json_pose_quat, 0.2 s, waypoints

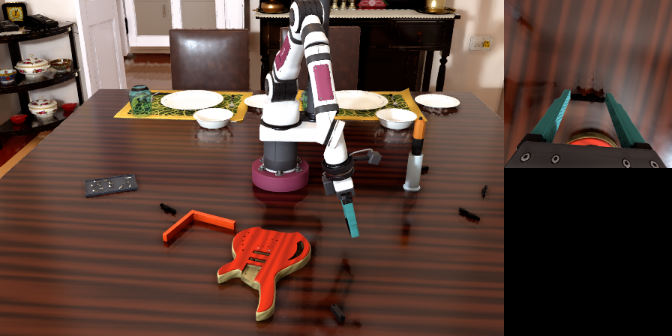R 358 168 829, -10 26 -96, 99 9 -8, 63. Camera 1430 4 1467, -90 -6 -42, -6 100 -1
{"arm": {"position": [0.358, 0.168, 0.829], "rotation": [0.125, -0.670, -0.729, -0.063], "gripper": 0.063}}

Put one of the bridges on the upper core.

{"arm": {"position": [0.365, 0.133, 0.829], "rotation": [0.177, -0.681, -0.701, -0.116], "gripper": 0.057}}
